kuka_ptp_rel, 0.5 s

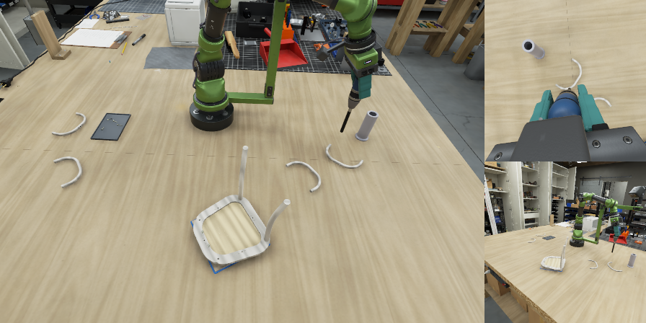R joints -26 18 44 89 -22 69 -45, 191 440 270, -2 37 -93, 100 8 1, 39. Camera 835 110 656, -68 1 -73, -2 100 3

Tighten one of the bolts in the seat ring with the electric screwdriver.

PTP_REL {A1 13.71, A2 -9.99, A3 -5.63, A4 11.57, A5 10.40, A6 -5.25, A7 -1.02}
GRIP(28.9)
